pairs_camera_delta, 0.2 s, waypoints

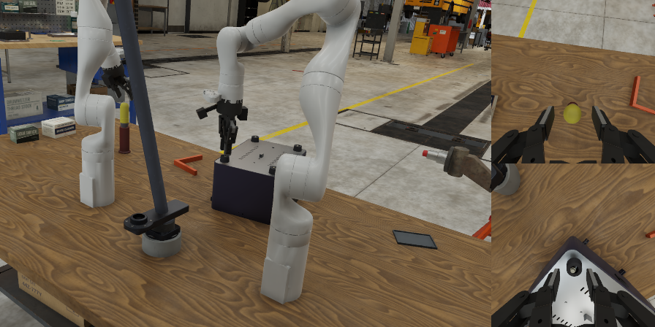R -59 -55 1330, -10 93 35, -29 -36 89, 41. L -469 -269 1703, 14 67 73, 90 23 -38, 57. Camera 627, 10 -93 -35

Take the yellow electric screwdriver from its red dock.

R: position x=+0 y=+0 z=+0 rotation rx=+0.1 ry=+0.0 rz=+0.1
